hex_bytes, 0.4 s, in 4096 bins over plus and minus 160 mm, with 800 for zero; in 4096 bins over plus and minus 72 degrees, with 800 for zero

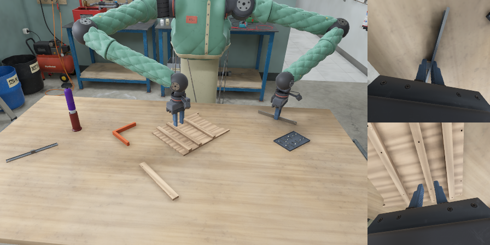R -23 698 1128, 0 100 1, -75 0 -66, 27. L 505 748 1271, 0 100 0, -60 0 -80, 12. Base. Camera 760, 0 53 85, 100 0 0

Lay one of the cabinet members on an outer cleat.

8127F87A27FF808807C177FB8027AB8017FE7F9FFF800800800
